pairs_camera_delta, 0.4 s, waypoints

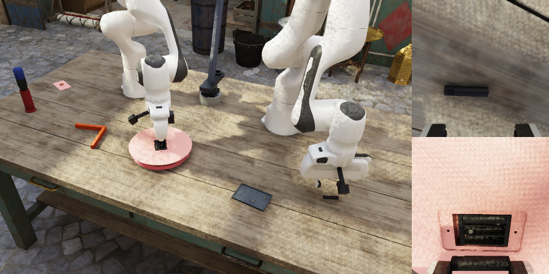R -167 -16 1290, -1 83 56, -18 -56 81, 48. L 397 151 1131, -2 81 59, -100 -2 -1, 57. Camera 1603, 2 -81 -59

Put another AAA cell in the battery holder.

R: position x=+0 y=+0 z=+0 grip=-4 | L: position x=+0 y=+3 z=+1 rotation rx=-0.1 ry=+0.0 rz=-0.4
